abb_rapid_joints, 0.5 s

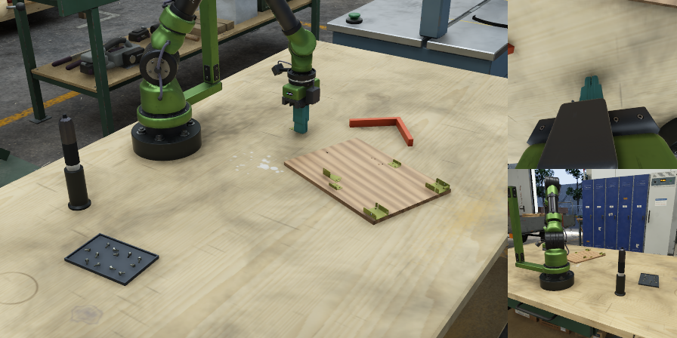R joints -37 25 10 124 -17 36 48, 234 243 776, 0 0 -100, -6 -100 0, 0. Camera 1064 -1059 1503, -53 70 -48, 80 59 -2
MoveAbsJ [-37.3,25.1,9.9,124.5,-17.4,35.9,47.5], vmax, fine, tool0;
g_MoveTo 0.4;

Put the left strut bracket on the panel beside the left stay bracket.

MoveAbsJ [-34.9,21.5,12.0,123.4,-18.2,41.4,39.8], vmax, fine, tool0;
g_MoveTo 0.0;
